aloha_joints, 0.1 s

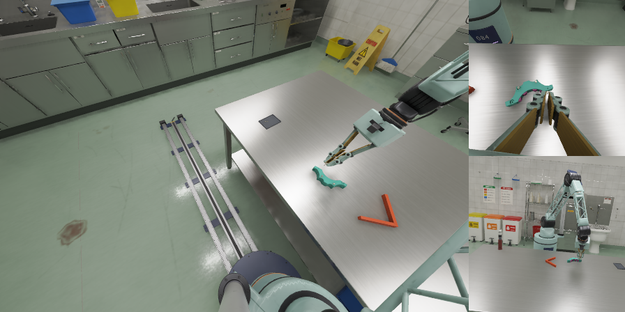R joints -4 38 112 22 55 20, 601 144 71, -39 26 -88, 54 84 2, 6. Torso joints 8. Base. Head 38 56. Camera 36 254 666, 44 35 -83, 62 -79 0
[-0.078, 0.671, 1.960, 0.375, 0.952, 0.354, 0.03, 0.008, 0.000, 0.000, 0.000, 0.666, 0.974]

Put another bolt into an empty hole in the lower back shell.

[-0.079, 0.669, 1.963, 0.376, 0.950, 0.353, 0.03, 0.008, 0.000, 0.000, 0.000, 0.666, 0.974]
